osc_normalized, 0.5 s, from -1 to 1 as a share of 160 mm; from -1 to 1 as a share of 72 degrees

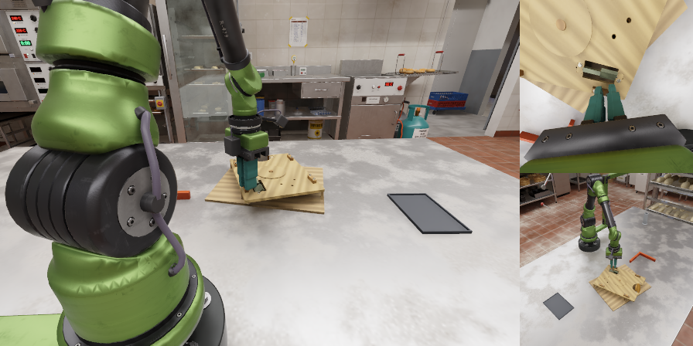R 322 -107 58, 0 0 -100, -79 -61 0, 11. Camera -174 -122 314, 90 -2 -43, -3 -100 -1

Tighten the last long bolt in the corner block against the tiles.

[-0.001, 0.001, 0.000, 0.000, 0.000, 0.000, 0.87]
